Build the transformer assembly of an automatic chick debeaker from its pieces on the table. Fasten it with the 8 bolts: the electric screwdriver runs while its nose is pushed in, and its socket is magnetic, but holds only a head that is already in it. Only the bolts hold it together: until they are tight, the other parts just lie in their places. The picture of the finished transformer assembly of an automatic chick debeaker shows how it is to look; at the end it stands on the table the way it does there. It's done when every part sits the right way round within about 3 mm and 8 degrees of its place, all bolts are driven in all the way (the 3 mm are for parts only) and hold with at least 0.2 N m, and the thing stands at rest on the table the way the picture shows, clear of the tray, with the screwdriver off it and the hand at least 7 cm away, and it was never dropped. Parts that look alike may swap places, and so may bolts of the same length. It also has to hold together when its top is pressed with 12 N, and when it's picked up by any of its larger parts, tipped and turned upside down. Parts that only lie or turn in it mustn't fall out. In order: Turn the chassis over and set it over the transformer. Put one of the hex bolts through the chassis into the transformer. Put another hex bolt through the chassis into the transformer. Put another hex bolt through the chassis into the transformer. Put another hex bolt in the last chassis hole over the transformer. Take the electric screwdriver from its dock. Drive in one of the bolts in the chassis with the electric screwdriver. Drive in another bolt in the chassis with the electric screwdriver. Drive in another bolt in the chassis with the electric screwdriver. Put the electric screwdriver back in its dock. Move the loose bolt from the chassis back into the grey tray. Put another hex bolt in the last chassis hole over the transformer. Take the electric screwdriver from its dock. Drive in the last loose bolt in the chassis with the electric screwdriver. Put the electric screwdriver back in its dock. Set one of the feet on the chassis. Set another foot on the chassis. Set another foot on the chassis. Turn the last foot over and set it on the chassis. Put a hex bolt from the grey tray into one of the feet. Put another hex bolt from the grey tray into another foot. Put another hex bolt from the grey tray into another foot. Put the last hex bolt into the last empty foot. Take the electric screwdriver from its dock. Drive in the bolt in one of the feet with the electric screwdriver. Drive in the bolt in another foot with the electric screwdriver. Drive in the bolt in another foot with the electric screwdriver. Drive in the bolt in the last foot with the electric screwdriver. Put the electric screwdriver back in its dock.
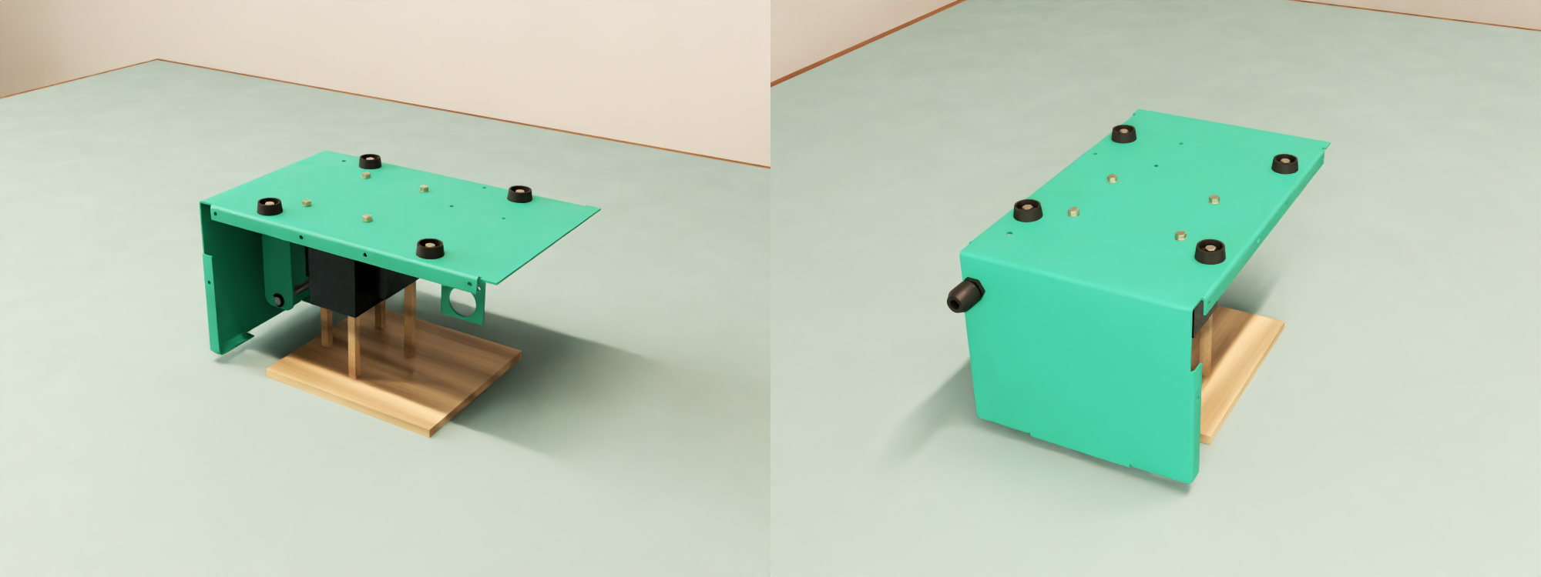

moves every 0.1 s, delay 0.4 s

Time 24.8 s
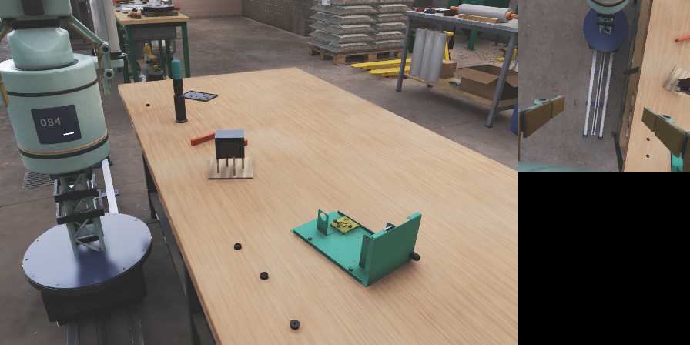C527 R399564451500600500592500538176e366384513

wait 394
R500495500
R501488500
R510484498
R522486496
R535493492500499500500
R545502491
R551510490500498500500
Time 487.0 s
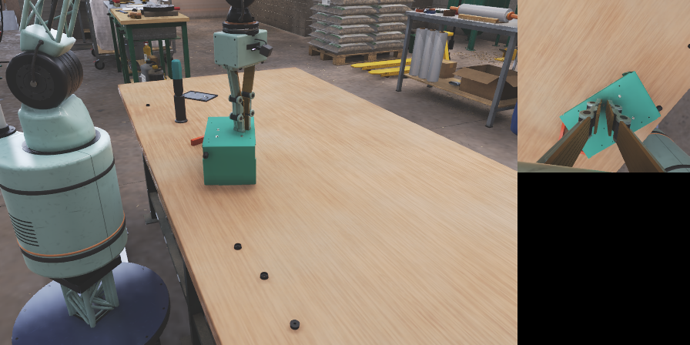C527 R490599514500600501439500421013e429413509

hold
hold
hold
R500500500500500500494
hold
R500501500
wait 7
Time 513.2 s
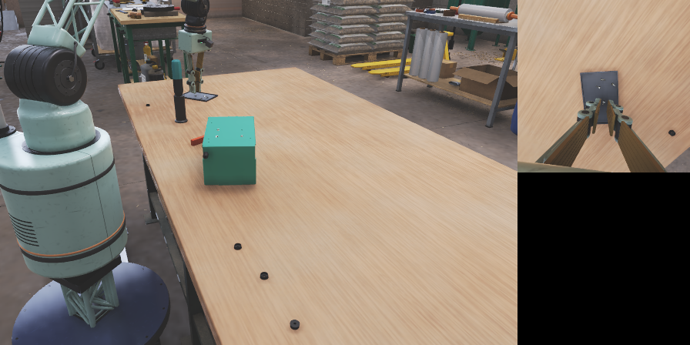C527 R431623689491599507439500421017e410449612

R501504514490500487500
R500507511490500485500
R501508509491500486500
R501510506494500491500
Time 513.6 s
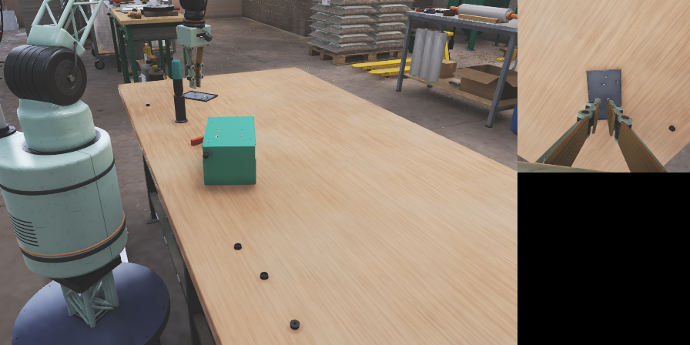C527 R431619693496600503439500421017e408448613

R501512502
R501509500500499498500
R500504500
hold
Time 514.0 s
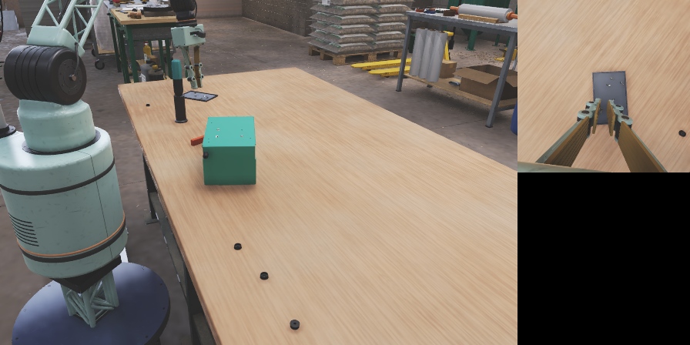C527 R432622697513599489439499421017e399457624

hold
hold
hold
hold
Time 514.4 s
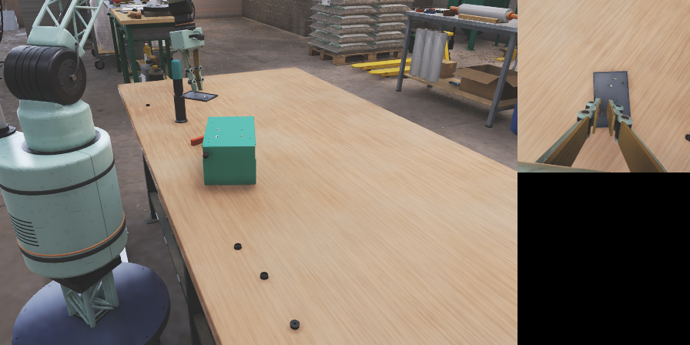C527 R432624697515598489440500420017e398458625

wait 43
R500500500500501500496
R500501500
R499502500500501500493
R499503500500501499500
R499504500500502499500
R500504500
R501505500
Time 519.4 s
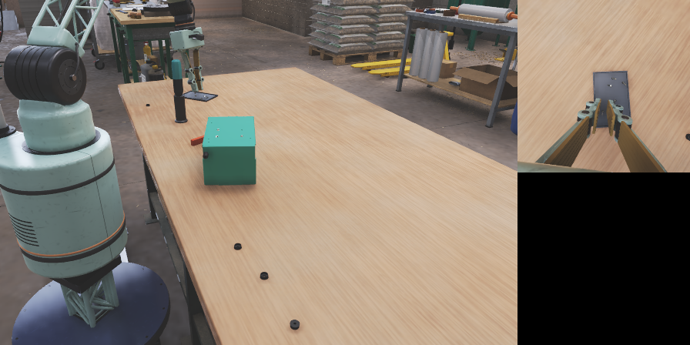C527 R432625697515598489439500421010e398459626

R500504500
R500504500
R500503500
R500503500
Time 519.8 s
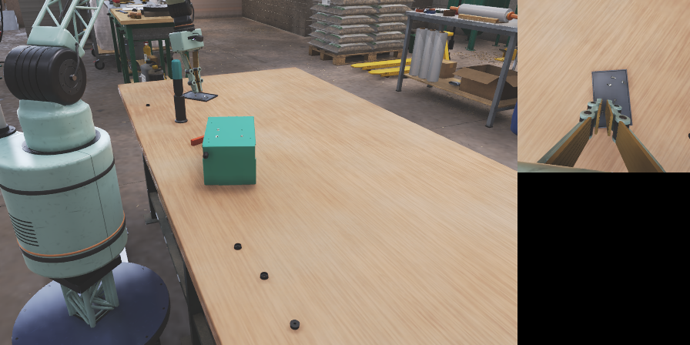C527 R432626697516598489437501422010e398459626

R500502500
R500500500
hold
hold
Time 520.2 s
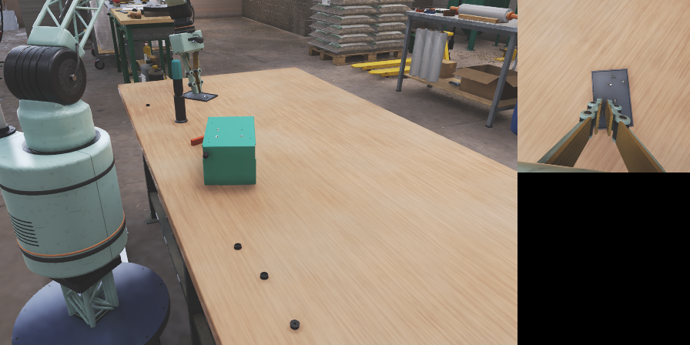C527 R432628697516598489437501422010e398460627

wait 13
R500500500500500500496
hold
hold
hold
hold
hold
hold
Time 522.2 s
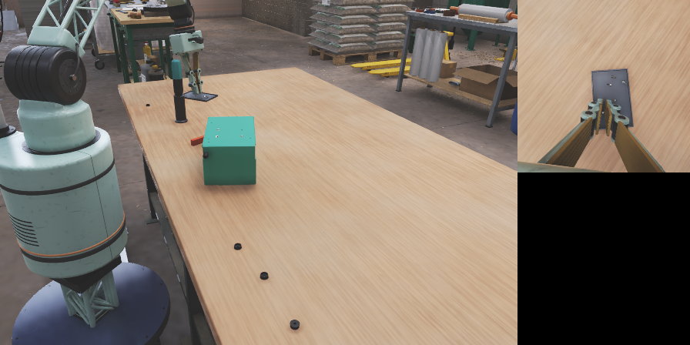C527 R432628697516598489437501422006e398460627

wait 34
R500498500
R500491499
R502483495
R505477486499501499500
R508477475498502498500
R511478463496504497500
R515480455495505495500
R517484451493507493500
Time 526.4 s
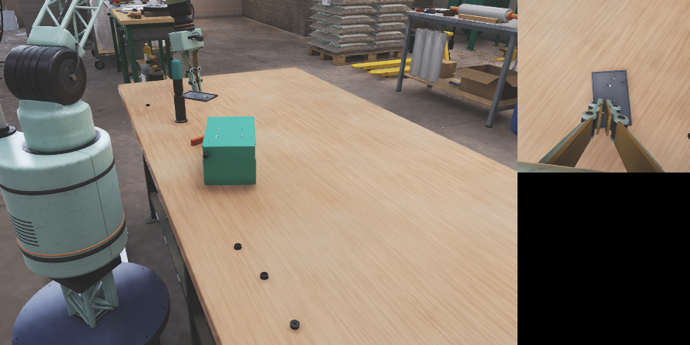C527 R432624697516598489438501422005e398458625

R516487449491508491500
R517490449489509491500
R517490449488509491500
R517491448488509491500
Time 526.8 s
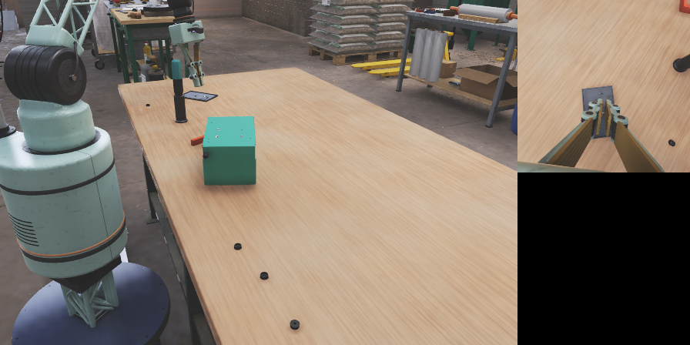C527 R437615683519597485434501425005e398449616

R516492448488509491500
R517491448487509491500
R517491449487509492500
R517491449487510492500
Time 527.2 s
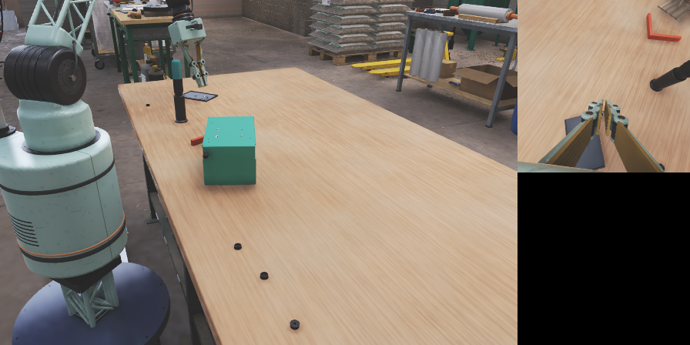C527 R443610662527592472426502433005e398444611

R517491448487510492500
R516491449487509493500
R517491448487509493500
R517491448487509494500
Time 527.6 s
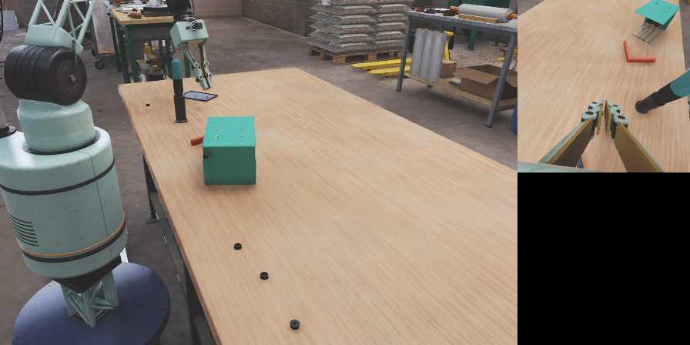C527 R450607641532584456418501442005e401443609

R517491449486509494500
R516491448486509494500
R516492449486509494500
R516491448486509495500
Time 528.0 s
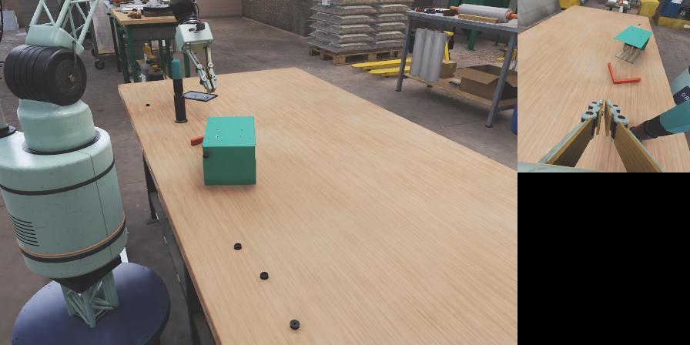C527 R458602617533572438411502454005e408444608

R516491449486509496500
R516491449486509496500
R517491449486509496500
R517491449486508496500
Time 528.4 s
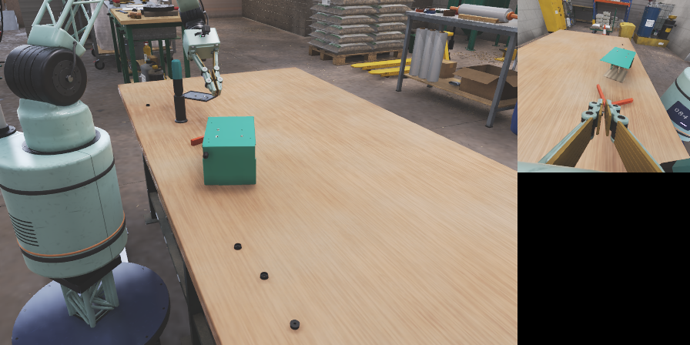C527 R464599598529560426407501464005e414446607

R516491449486508497500
R516492449486508497500
R516491448485509498500
R516491449485508498500
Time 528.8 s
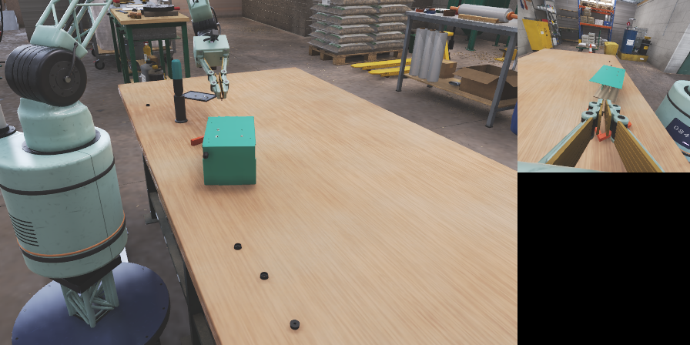C527 R471595577521545413403501477005e427451606

R517492450486508499500
R516493449486508499500
R517496449487507500500
R516500450490505500500
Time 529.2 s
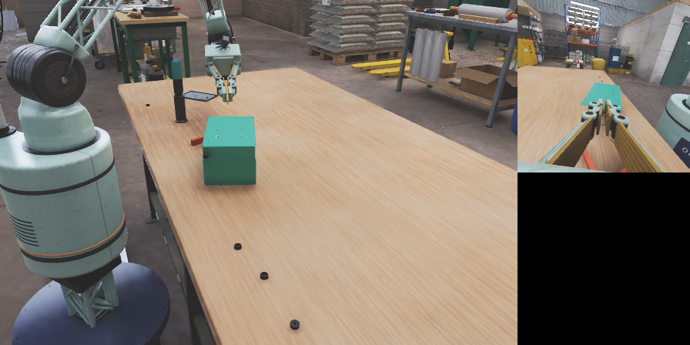C527 R477591556511529405401501489005e442457603

R514505455493503500500
R511511465495501500500
R507516478
R503517490
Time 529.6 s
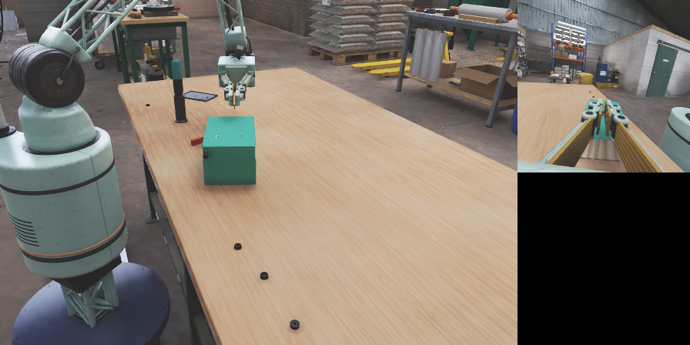C527 R484588535499511401400501501005e461465595

R501514497
R501507500
hold
hold
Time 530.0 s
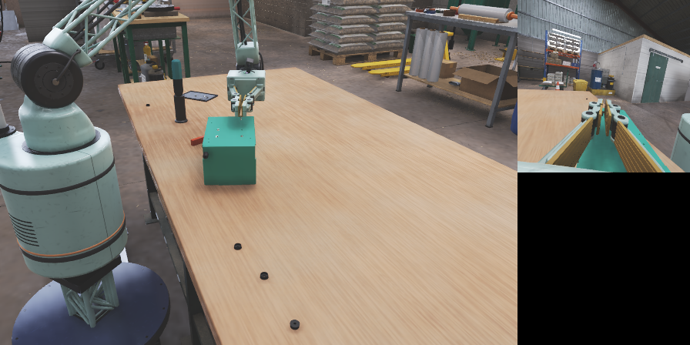C527 R489592520495504400400501505005e474473589

R500501500500500500500
hold
hold
hold
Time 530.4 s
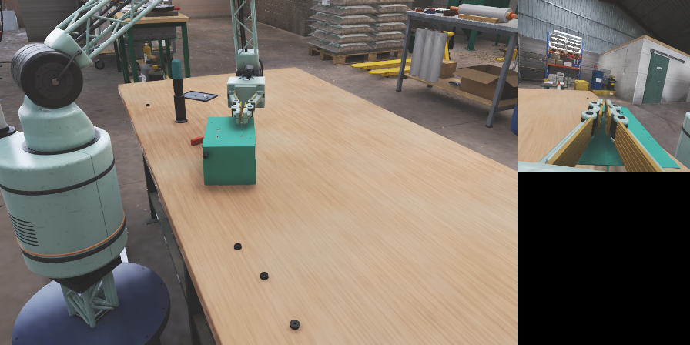C527 R489596519496504400400501504005e475476590

hold
hold
hold
hold
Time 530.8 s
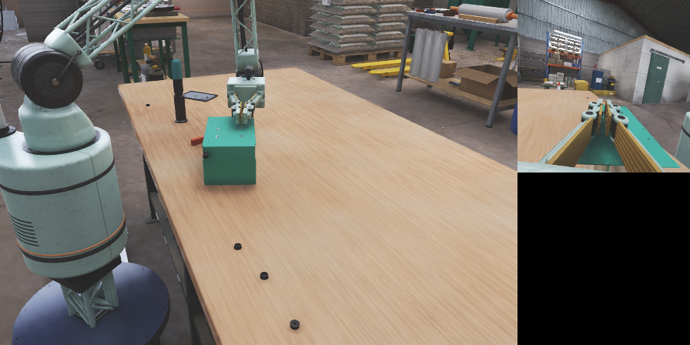C527 R489596519496504400400501504005e476476590

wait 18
R500501500
R500503500498501500500
R500504500
hold
R499501500
R500501500
hold
hold
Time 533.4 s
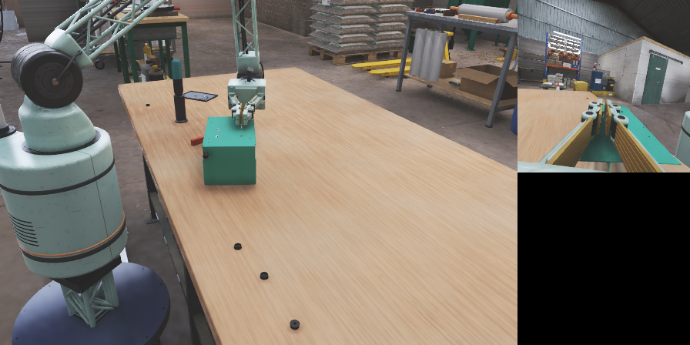C527 R490597519495502400400501505005e477479591

hold
hold
hold
hold
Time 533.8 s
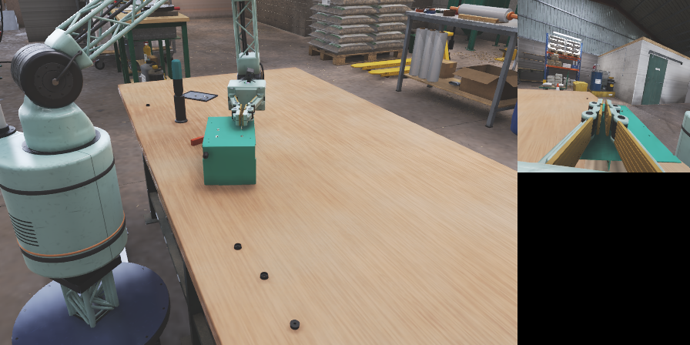C527 R489597519495502400400501505005e477479591

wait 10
R500501500
hold
R500502500
R500502500
R500503500
R500502500
R500502500
R500502500
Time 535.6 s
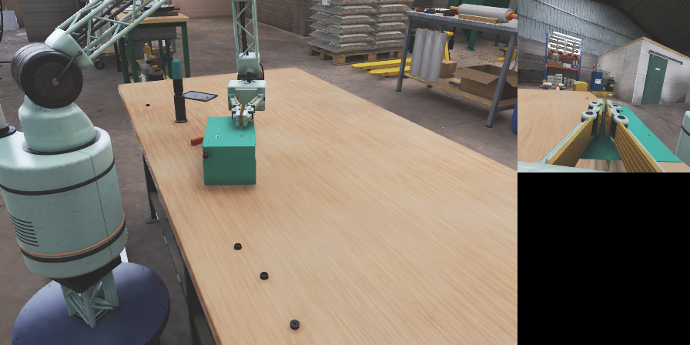C527 R489598519495502400400501505005e477480591

R500502500
hold
R500501500
hold
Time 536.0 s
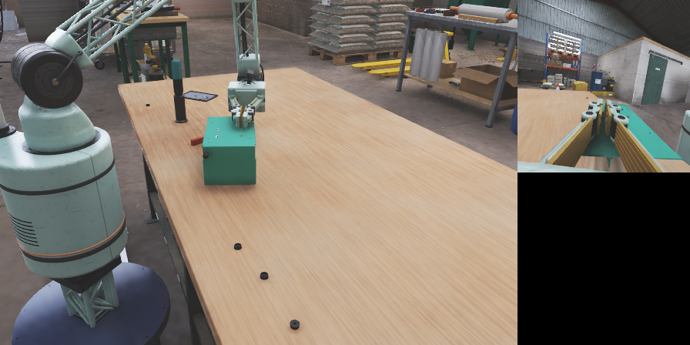C527 R489599519495502400400501505005e478481591

R500500500
hold
hold
hold
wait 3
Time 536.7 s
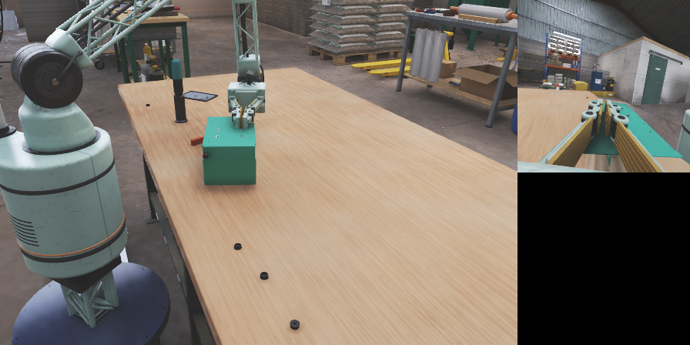C527 R489599519495502400400501505005e478481591

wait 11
R500500500500500500503
hold
hold
hold
hold
hold
R500500500500500500504
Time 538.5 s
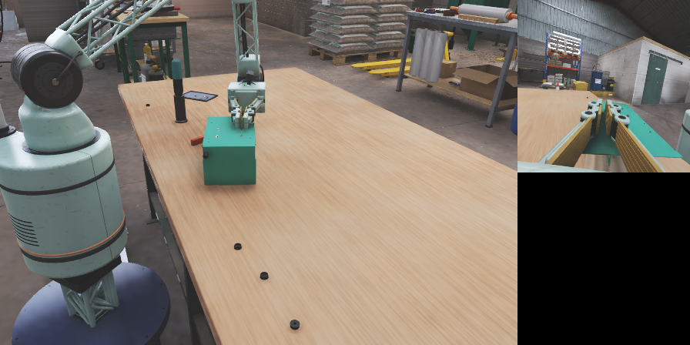C527 R489599519495502400400501505008e478481591

hold
hold
hold
hold
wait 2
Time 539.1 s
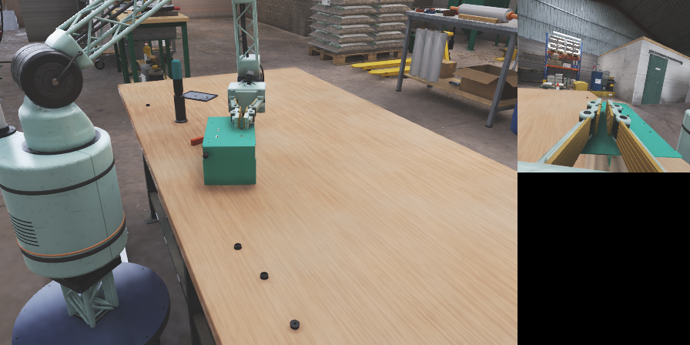C527 R489599519495502400400501505012e478481591

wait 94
R500499500
R500493500
R499486502
R495479507502501500500
R490475514504501500500
R484473522509503499500
R480475529513505499500
R478479532516507498500
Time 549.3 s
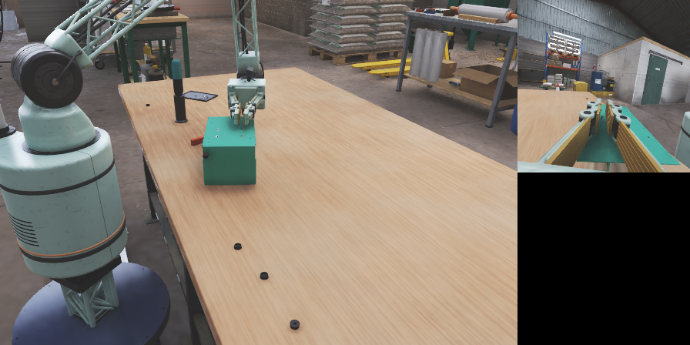C527 R489594520495503400400501505012e475476590

R478483533517508498500
R478484533517508498500
R477485533518508498505
R477487533518508497500
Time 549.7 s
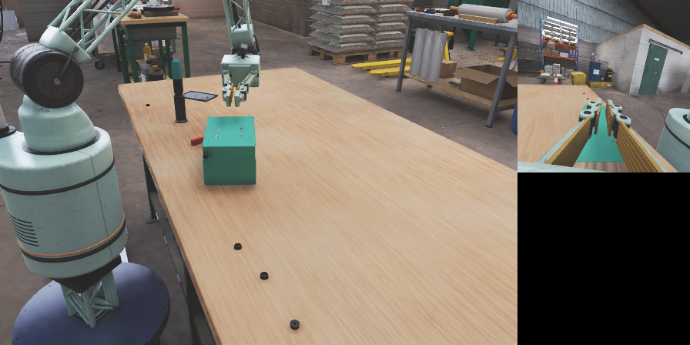C527 R481584531491520403400501510012e458456587

R478487534518508497508
R478488534518508497500
R477487534518508497506
R477488534518508496500
